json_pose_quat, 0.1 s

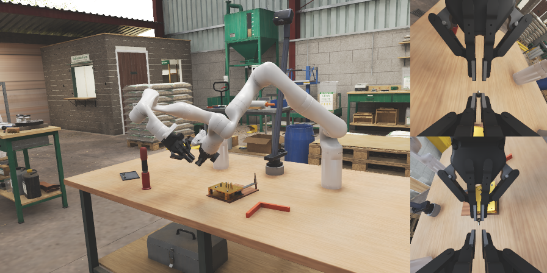R 485 -186 936, -42 57 -71, 86 0 -50, 11. L 477 -125 922, -35 -70 -62, -86 -1 51, 7. Camera 1568 829 1297, -75 -63 -18, -64 77 -5
{"right": {"position": [0.485, -0.186, 0.936], "rotation": [0.379, -0.706, -0.598, -0.026], "gripper": 0.011}, "left": {"position": [0.477, -0.125, 0.922], "rotation": [0.425, 0.707, -0.559, 0.085], "gripper": 0.007}}

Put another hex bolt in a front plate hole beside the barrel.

{"right": {"position": [0.485, -0.187, 0.940], "rotation": [0.378, -0.713, -0.590, -0.024]}, "left": {"position": [0.476, -0.124, 0.921], "rotation": [0.416, 0.709, -0.564, 0.084], "gripper": 0.000}}
